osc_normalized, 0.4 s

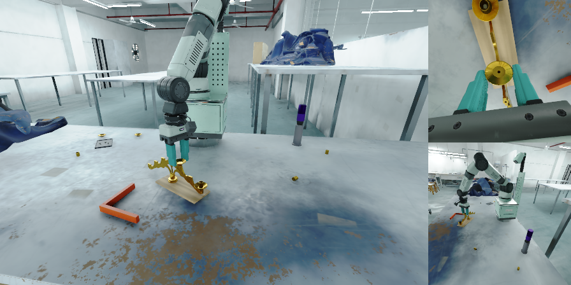R 448 23 106, 0 0 -100, 84 -54 0, 41. Camera 1032 231 401, -92 -14 -36, -15 99 0

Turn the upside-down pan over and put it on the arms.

[-0.001, 0.000, -0.012, 0.000, 0.000, 0.009, 0.19]
